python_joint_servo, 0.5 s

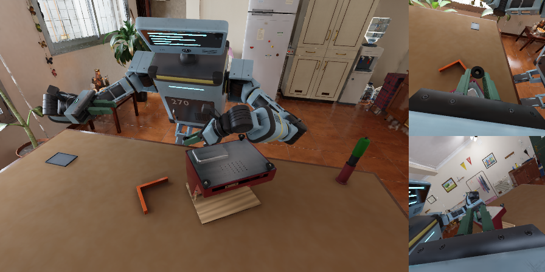R joints 86 43 -34 93 -38 60 -38, 549 -141 372, 2 99 10, 94 2 -34, 18. L joints 93 46 -50 109 -66 71 -42, 474 96 238, -9 -82 -57, -99 13 -3, 28. Torso joints 360. Base. Camera 1050 252 649, -82 -15 -55, -20 98 3
right.servo_j([1.508, 0.748, -0.590, 1.630, -0.665, 1.039, -0.666])
right.gripper.move(0.018)
left.servo_j([1.631, 0.807, -0.870, 1.904, -1.156, 1.246, -0.741])
left.gripper.move(0.028)
torso.move(0.360)
base.move(0.000, 0.000, 0.000)

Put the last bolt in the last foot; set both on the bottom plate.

right.servo_j([1.508, 0.748, -0.590, 1.629, -0.665, 1.039, -0.666])
left.servo_j([1.607, 0.815, -0.873, 1.908, -1.161, 1.239, -0.762])
left.gripper.move(0.000)
